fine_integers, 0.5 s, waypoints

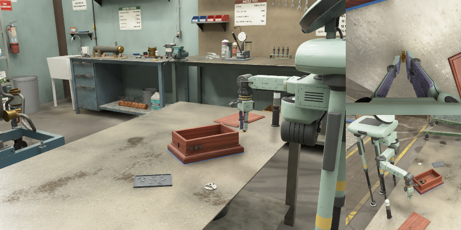R 618 -461 812, 0 0 -100, 71 -70 0, 13. Base. Camera -36 1133 1359, 55 -79 -27, -82 -57 -3
61808,-46143,81249,28996,12078,3,1303,0,0,0

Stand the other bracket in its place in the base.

62288,-44760,89737,28943,12211,29,34,-11,-18,-1
